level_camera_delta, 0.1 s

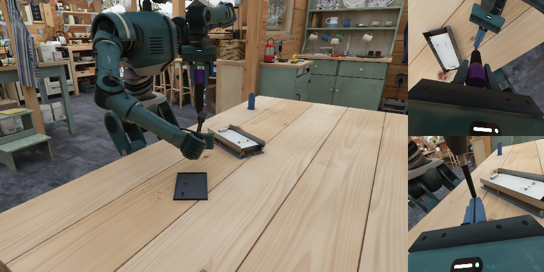R -17 357 915, 7 23 97, 100 0 -7, 1. L -16 165 925, 0 100 0, -100 0 -8, 35. Base. Camera 436, 0 36 93, 100 0 0

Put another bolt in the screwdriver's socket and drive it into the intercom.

R500500500500500500499 L500499500501478501465 B500500500
